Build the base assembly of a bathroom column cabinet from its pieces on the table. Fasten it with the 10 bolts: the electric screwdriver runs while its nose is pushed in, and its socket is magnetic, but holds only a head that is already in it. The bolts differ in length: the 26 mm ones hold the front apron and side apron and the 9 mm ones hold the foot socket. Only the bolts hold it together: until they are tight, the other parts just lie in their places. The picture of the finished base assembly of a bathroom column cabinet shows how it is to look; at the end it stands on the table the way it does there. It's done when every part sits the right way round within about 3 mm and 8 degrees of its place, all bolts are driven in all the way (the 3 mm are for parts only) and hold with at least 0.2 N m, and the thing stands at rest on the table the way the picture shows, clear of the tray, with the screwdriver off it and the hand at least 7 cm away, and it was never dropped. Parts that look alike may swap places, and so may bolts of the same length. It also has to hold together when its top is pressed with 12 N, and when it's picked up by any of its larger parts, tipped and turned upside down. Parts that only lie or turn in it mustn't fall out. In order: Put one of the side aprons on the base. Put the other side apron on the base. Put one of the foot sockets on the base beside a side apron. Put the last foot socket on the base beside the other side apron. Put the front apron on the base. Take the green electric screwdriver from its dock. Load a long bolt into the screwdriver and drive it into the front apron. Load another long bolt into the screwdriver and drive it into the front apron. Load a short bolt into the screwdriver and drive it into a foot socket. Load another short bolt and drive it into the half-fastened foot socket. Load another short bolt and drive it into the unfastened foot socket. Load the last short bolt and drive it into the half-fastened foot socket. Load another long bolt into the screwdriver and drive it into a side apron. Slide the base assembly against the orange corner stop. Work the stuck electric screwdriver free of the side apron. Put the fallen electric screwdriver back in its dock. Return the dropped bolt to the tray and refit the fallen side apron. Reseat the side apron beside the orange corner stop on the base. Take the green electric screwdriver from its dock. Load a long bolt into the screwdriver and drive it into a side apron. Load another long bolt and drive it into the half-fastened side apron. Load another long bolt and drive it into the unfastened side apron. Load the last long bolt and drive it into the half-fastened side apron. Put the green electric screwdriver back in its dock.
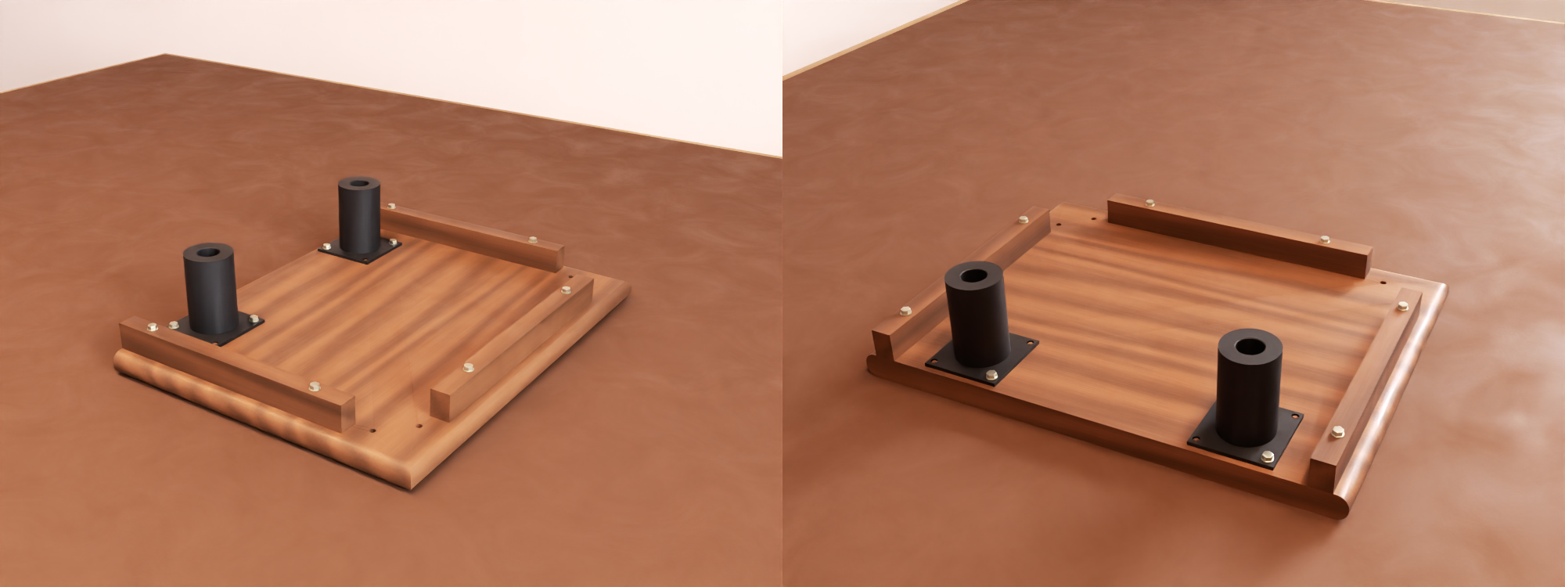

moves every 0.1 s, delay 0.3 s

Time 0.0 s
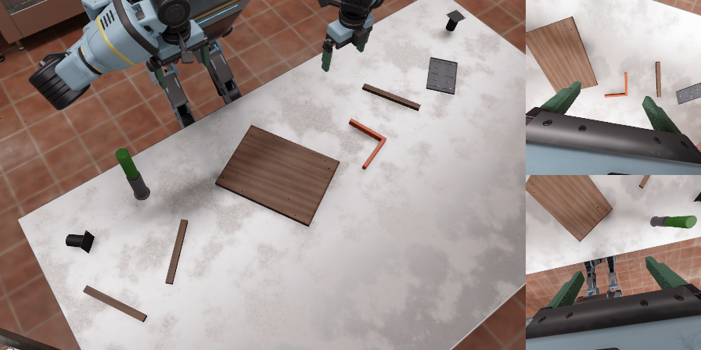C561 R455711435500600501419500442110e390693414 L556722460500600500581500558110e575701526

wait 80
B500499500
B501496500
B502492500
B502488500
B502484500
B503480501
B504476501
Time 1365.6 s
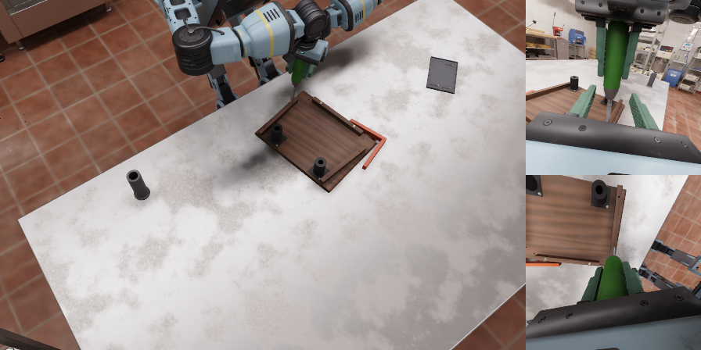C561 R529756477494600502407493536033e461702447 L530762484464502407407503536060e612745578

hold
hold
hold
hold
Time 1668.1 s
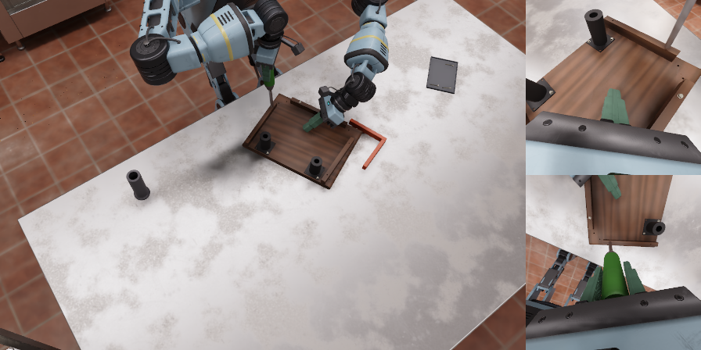C561 R507751472500600501475501403036e436707443 L537794453431569479495525597000e587738538

hold
hold
hold
hold
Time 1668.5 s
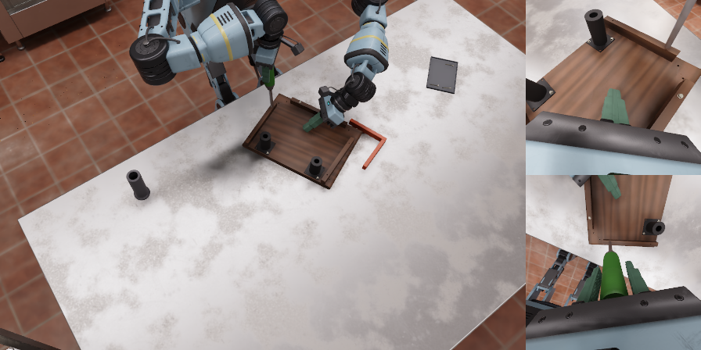C561 R507751472500600501475501403057e436707443 L537794453431569479495525597000e587738538

R501500499500510500500
R501500500500529500500
R500501500500542500500
R500501499500545500500
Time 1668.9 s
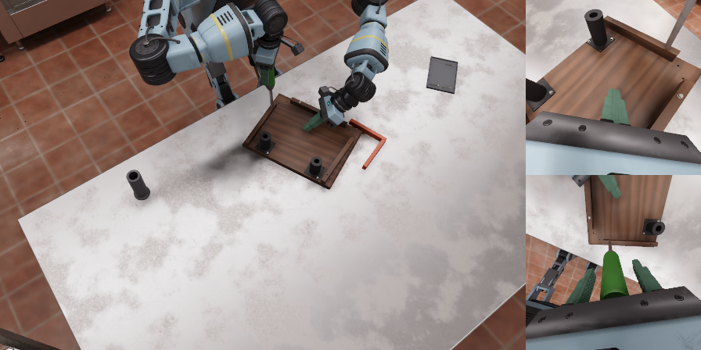C561 R507751472500600501473501404066e436707443 L537794453431569479495525597000e587738538

R500501498501545500500e499495500
R500501499501545500500 Le497505500
R500500499500545500500
R501500498500545500500
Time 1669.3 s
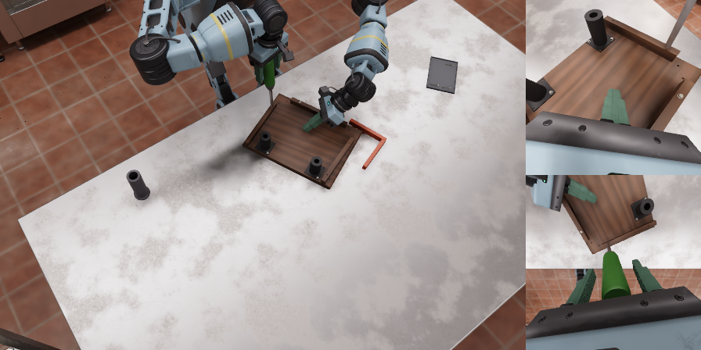C561 R507751472500600500422500437066e436706443 L537794453431569479495525597000e588739538

R500503498501546500500
R501500498500546500500
R501500498500545500500
R501501499500545500500
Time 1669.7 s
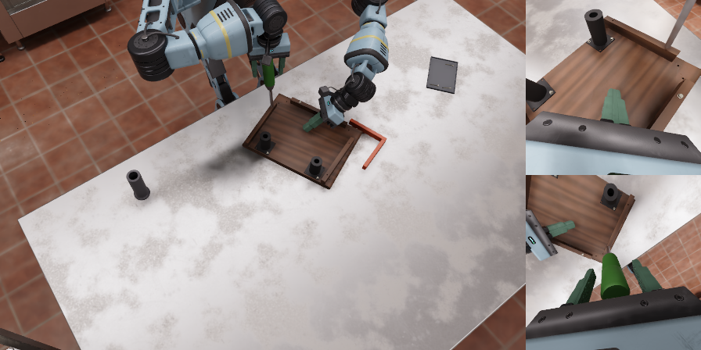C561 R506751472499600501400499502066e435703443 L537794453431569479495525597000e587738538

R501501499500545500500
R501501499500545500500e499495501
R501501499501545500500 Le497505500
R501501498501545500500e499495500
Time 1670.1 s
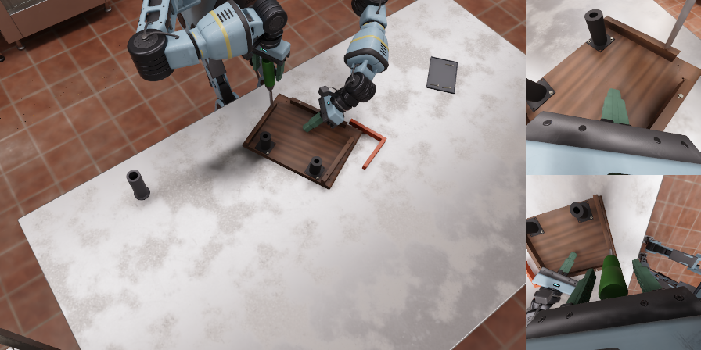C561 R506751472499600500425499566066e436703443 L537794453431569479495525597000e587738538

R500502498500546500500
R501498497499546500500
R501502499500535500500
R501501499500516500500
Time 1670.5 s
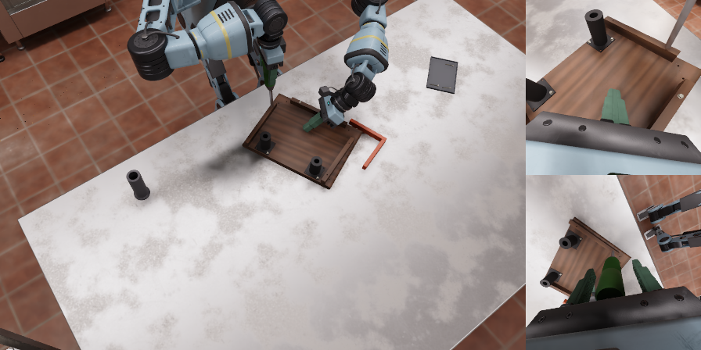C561 R506751472499600501485499599066e435701444 L537794453431569479495525597000e588739538

hold
R501501498
hold
hold
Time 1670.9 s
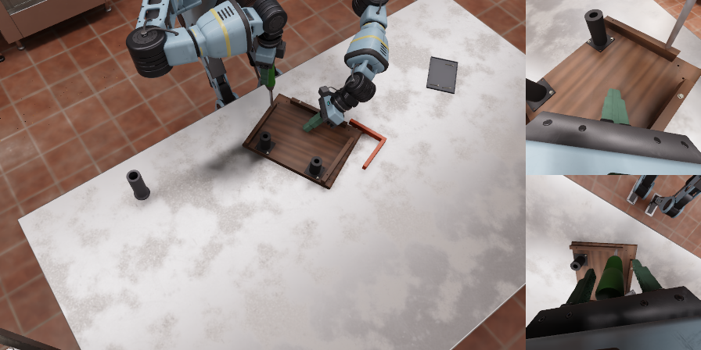C561 R506751473499600500526500597066e435700444 L537794453431569479495525597000e587739539

R502501500501500500470
R504501502
R505502503
hold
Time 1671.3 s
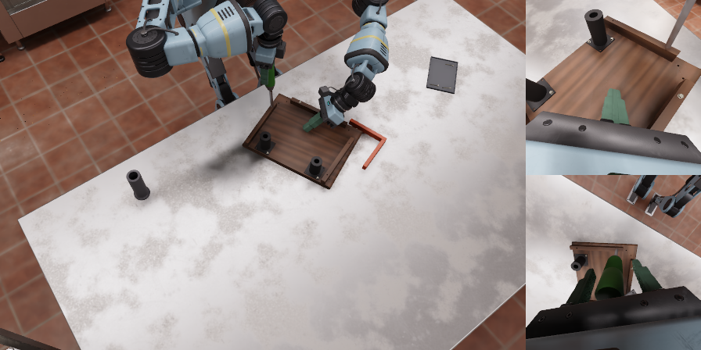C561 R506751473499600501525500597066e435701444 L537794453431569479495525597000e587739539

R501501498
R499501496
R499501494500496500500
R500501493500489500500
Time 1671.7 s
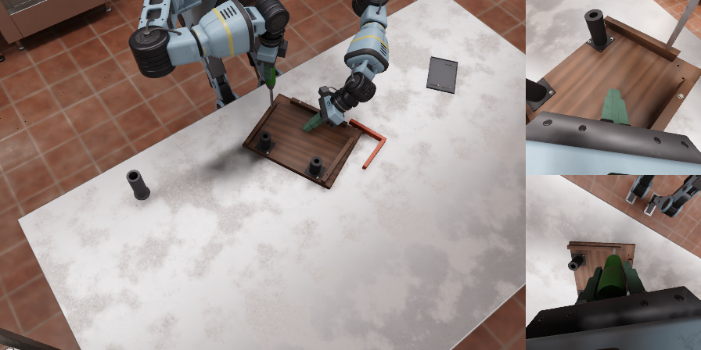C561 R508751474499600501525499597036e437701444 L537794453431569479495525597000e587739539

R500501494500484500500
R501501496500482500500e500499500
R502501497500481500500 Le495503500
R502501497500481500500
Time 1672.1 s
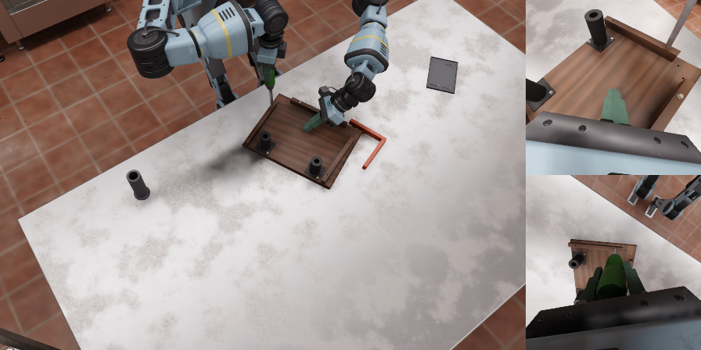C561 R507751472499600501514499599036e435702444 L537794453431569479495525597000e587739539

R502501497500482500500
R501502498500482501500
R502500497500482500500
R502500497500482500500
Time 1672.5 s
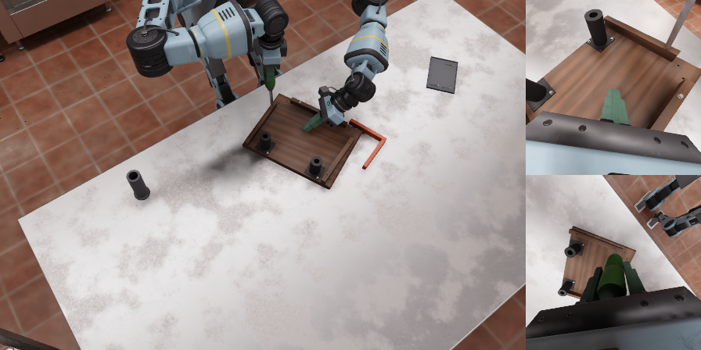C561 R507751471500600501485499599036e436701444 L537794453431569479495525597000e587738538

R502501497500481500500
R503501497500481500500
R503500498500482500500
R503500498500482500500
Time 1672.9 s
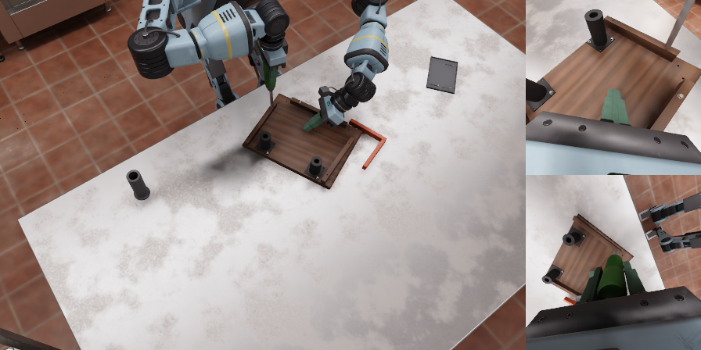C561 R508751470499600501458499591036e436702444 L537794453431569479495525597000e587738538

R503501497501482500500
R503501497501482500500
R503501498500482500500
R503501498500482500500
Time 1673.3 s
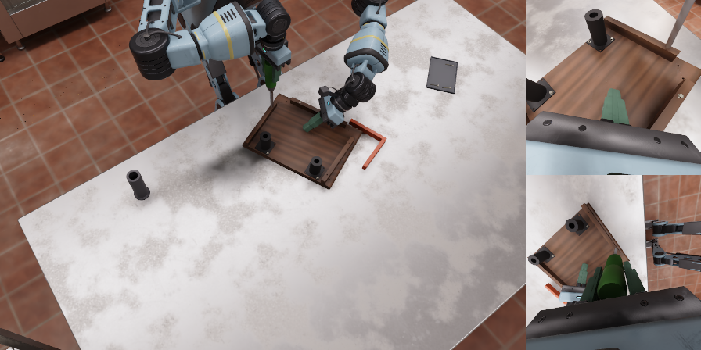C561 R509751470500600501434499575036e437703443 L537794453431569479495525597000e587738538

R503501498500482500500
R503501499500482500500
R503501499500482501500e503498500
R503500499500481501500
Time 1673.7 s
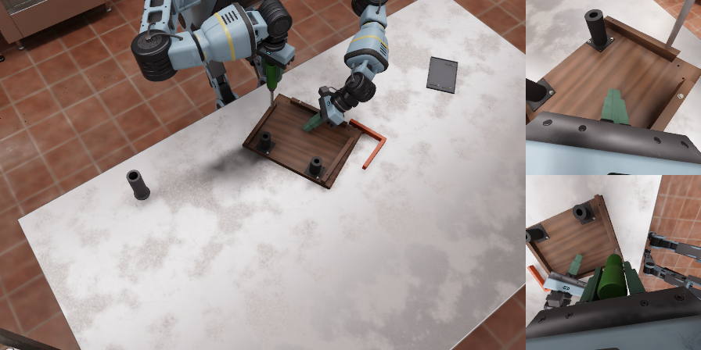C561 R510751470500600501416499554036e438704443 L537794453431569479495525597000e587738538

R504500499500481500500
R503501500500482500500
R503501499500482500500
R503501499500482500500
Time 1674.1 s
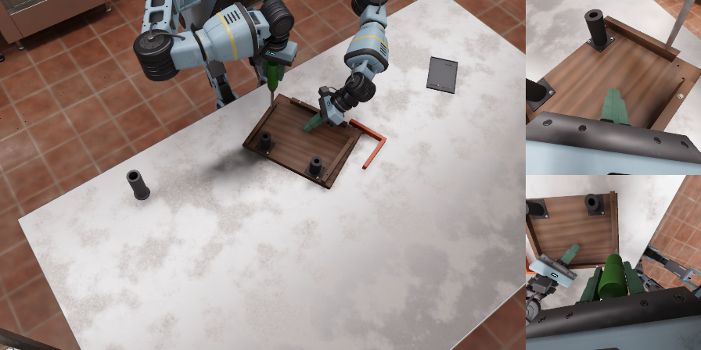C561 R511751470499600501404499527036e440704443 L537794453431569479495525597000e587738538

R503501499501482500500
R503501500501482500500
R503502500500482500500
R503502500500482500500e502498500
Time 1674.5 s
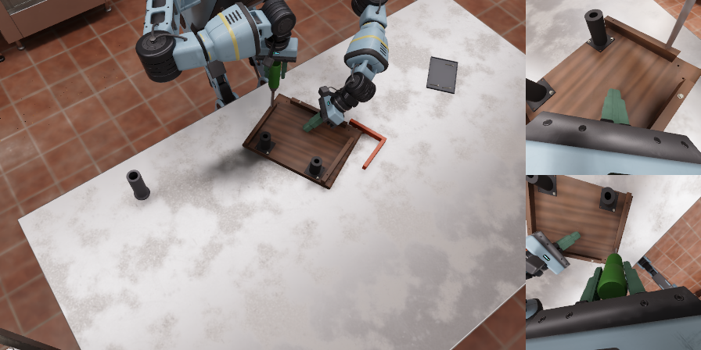C561 R512751470499600500400499499036e441705443 L537794453431569479495525597000e587738538

R503501500500482500500
R503501500500482500500
R502501500500481500500
R502501500500481500500
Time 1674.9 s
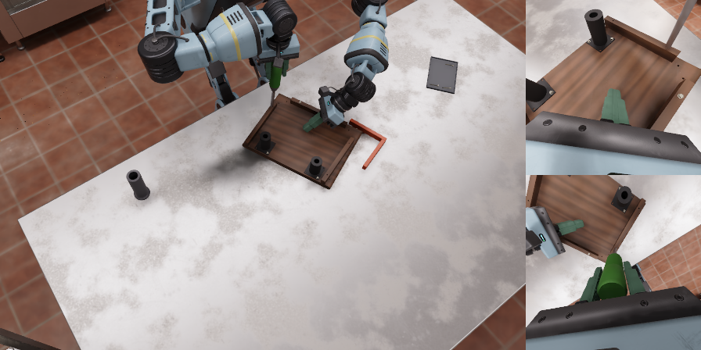C561 R513751471499600501404499472036e442705443 L537794453431569479495525597000e587739538

R502501500500482500500
R501501501501482500500
R501501501501482500500
R501501500500482500500
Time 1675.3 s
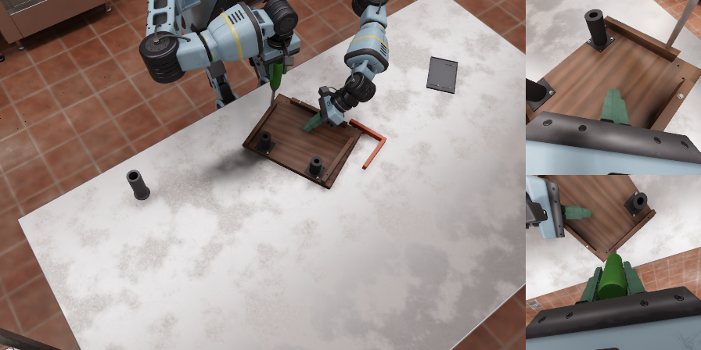C561 R513751472499600500416500445036e443705443 L537794453431569479495525597000e587739538

R502501500500482500500
R502501501500482500500e501498500
R501501501500482500500
R500501501500482500500
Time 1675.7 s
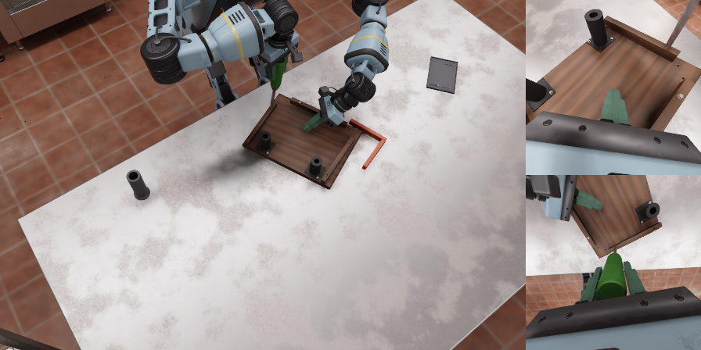C561 R513751473500600501435500424036e443706443 L537794453431569479495525597000e587739538

R500501502500482500500
R500501501501481500500
R500501501501485500500
R500501500500493500500
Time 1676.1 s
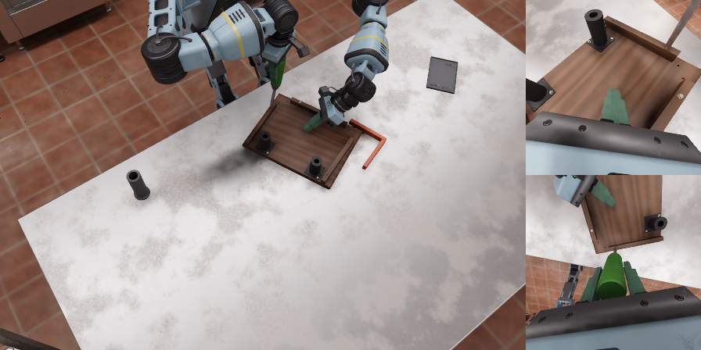C561 R513751474500600500459500409036e443706443 L537794453431569479495525597000e587739538

hold
hold
hold
hold
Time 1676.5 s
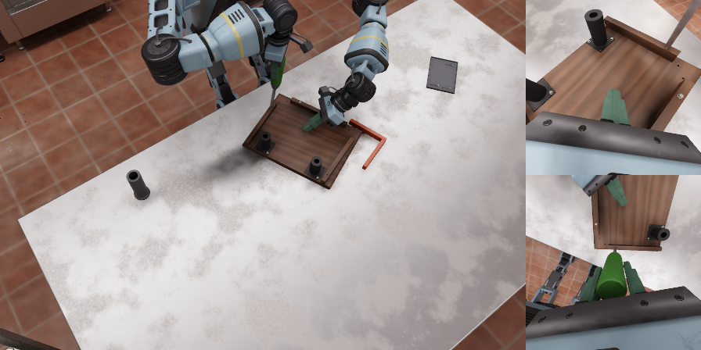C561 R513751474500600500475500403036e443707443 L537794453431569479495525597000e587739538

hold
hold
hold
hold
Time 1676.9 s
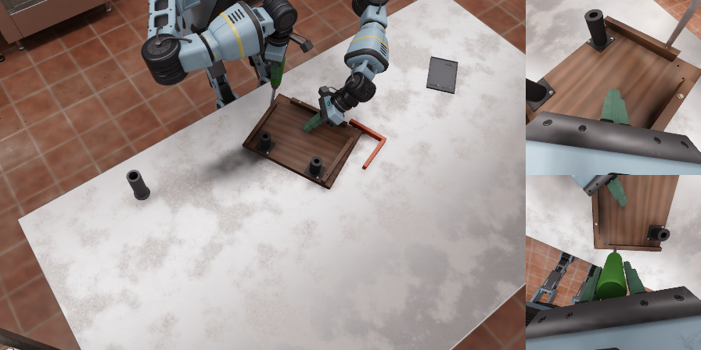C561 R513751474500600500475500403036e443707443 L537794453431569479495525597000e587739538

hold
hold
hold
hold
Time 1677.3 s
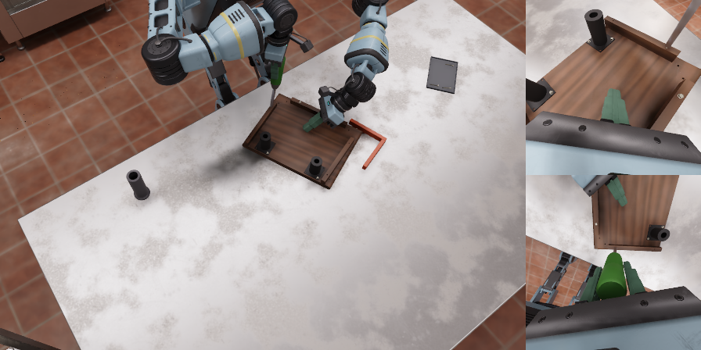C561 R513751474500600500475500403036e443707443 L537794453431569479495525597000e587739538

hold
hold
hold
hold
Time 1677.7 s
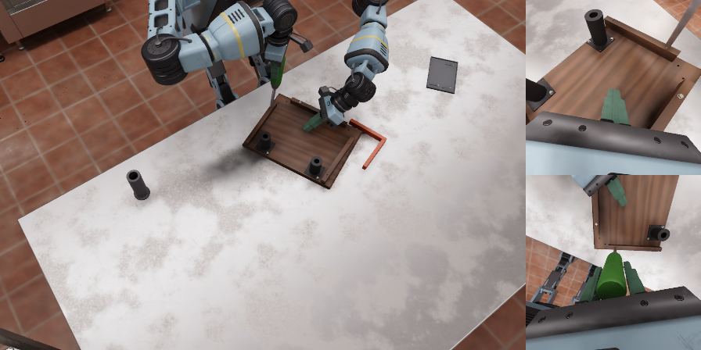C561 R513751474500600500475500403036e443707443 L537794453431569479495525597000e587739538

hold
hold
hold
hold
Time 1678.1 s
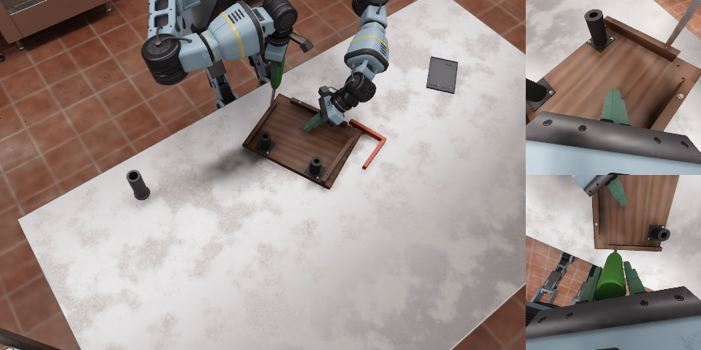C561 R513751474500600501475500403036e443707443 L537794453431569479495525597000e587739538

hold
hold
hold
hold
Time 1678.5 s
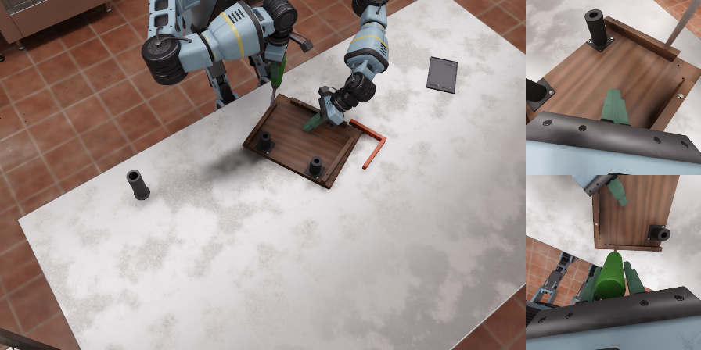C561 R513751474500600501475500403036e443707443 L537794453431569479495525597000e587739538

hold
hold
hold
hold
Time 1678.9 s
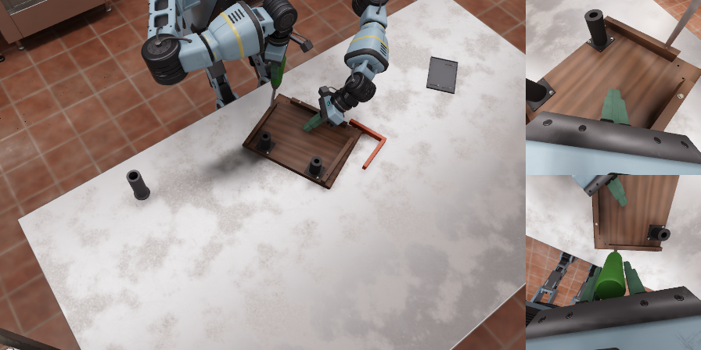C561 R513751474500600501475500403036e443707443 L537794453431569479495525597000e587739538

hold
hold
hold
hold
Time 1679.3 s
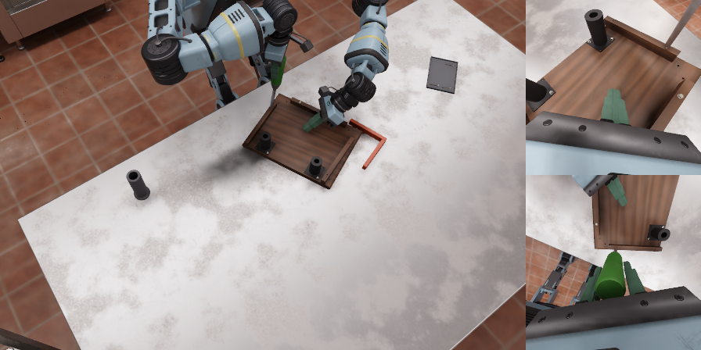C561 R513751474500600501475500403036e443707443 L537794453431569479495525597000e587739538

hold
hold
hold
hold
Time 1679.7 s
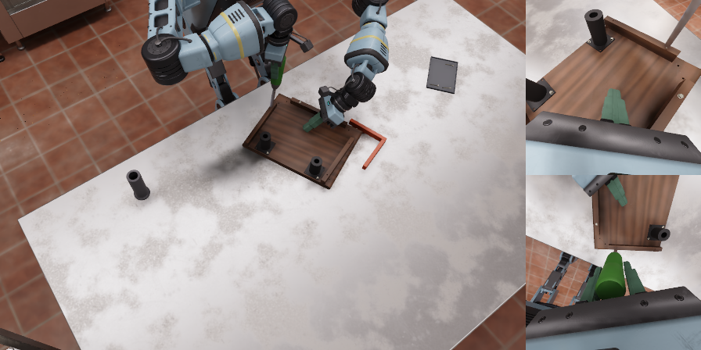C561 R513751474500600501475500403036e443707443 L537794453431569479495525597000e587739538

hold
hold
hold
hold
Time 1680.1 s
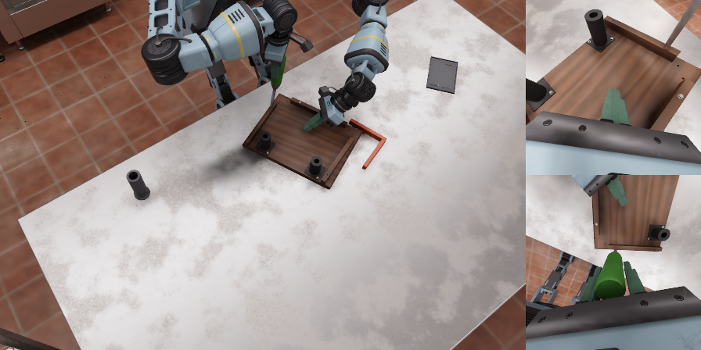C561 R513751474500600501475500403036e443707443 L537794453431569479495525597000e587739538

hold
hold
hold
hold
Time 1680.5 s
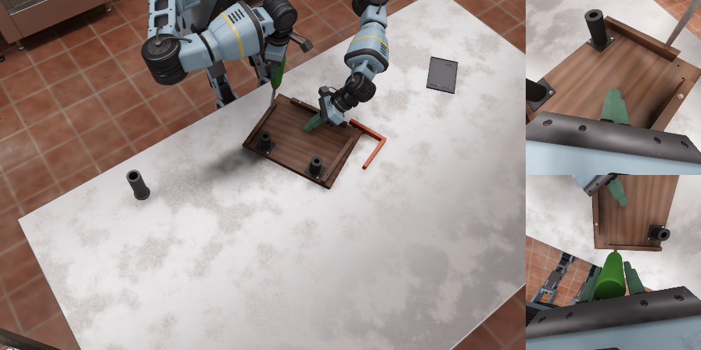C561 R513751474500600501475500403036e443707443 L537794453431569479495525597000e587739538

hold
hold
hold
hold
